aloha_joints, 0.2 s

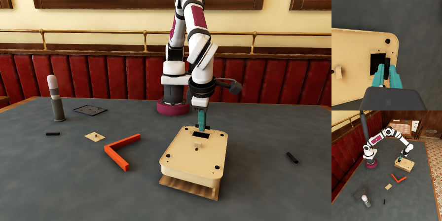R joints -8 48 83 -14 86 85, 373 99 91, -40 13 -91, -87 27 42, 10. Camera 898 12 334, -93 -5 -35, -6 100 1
[-0.144, 0.834, 1.440, -0.247, 1.505, 1.487, 0.12]

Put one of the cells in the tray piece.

[-0.144, 0.838, 1.440, -0.244, 1.499, 1.488, 0.00]
